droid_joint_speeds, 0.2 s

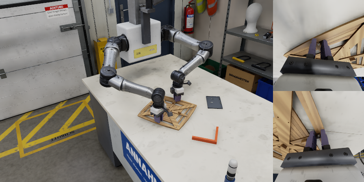R joints 78 36 -96 81 -98 75 -151, 592 -226 26, 0 0 -100, 30 -95 0, 17. L joints 82 17 -106 98 80 -73 160, 471 14 26, 0 0 -100, 97 -23 0, 17. Torso joints 260. Base. Camera 1524 -851 896, -77 40 -51, 49 87 -6

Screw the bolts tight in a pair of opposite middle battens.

[0.00, -0.01, 0.00, -0.03, 0.05, 0.01, -0.42, 0.94, 0.00, 0.00, 0.00, 0.00, 0.00, 0.00, 0.00, 0.94, 0.000, 0.000, 0.000, 0.00]
